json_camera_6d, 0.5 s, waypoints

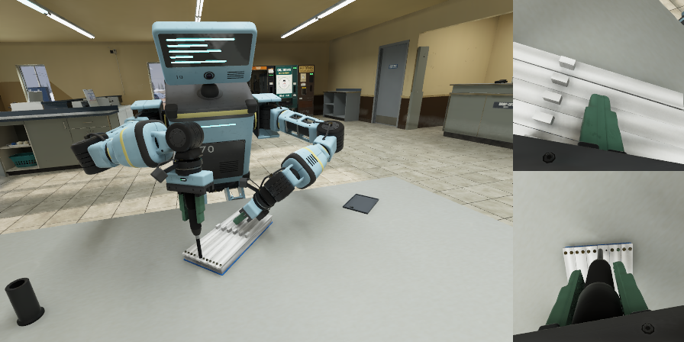R -165 119 651, 3 97 24, -93 -6 36, 34. L -64 168 855, -64 58 50, 41 -29 86, 0. Base. Camera 474, -4 -95 -32
{"right": {"position": [-0.165, 0.119, 0.651], "rotation": [-0.362, 0.237, -0.902, -0.932, -0.064, 0.357], "gripper": 0.034}, "left": {"position": [-0.064, 0.168, 0.855], "rotation": [-0.652, -0.756, 0.055, 0.414, -0.294, 0.862], "gripper": 0.000}, "base": [0.000, 0.000, 0.000]}

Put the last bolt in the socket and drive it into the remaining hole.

{"right": {"position": [-0.174, 0.075, 0.646], "rotation": [-0.360, 0.225, -0.905, -0.933, -0.079, 0.351], "gripper": 0.000}, "left": {"position": [-0.053, 0.138, 0.847], "rotation": [-0.689, -0.725, 0.022, 0.345, -0.300, 0.890], "gripper": 0.000}, "base": [0.000, 0.000, 0.000]}
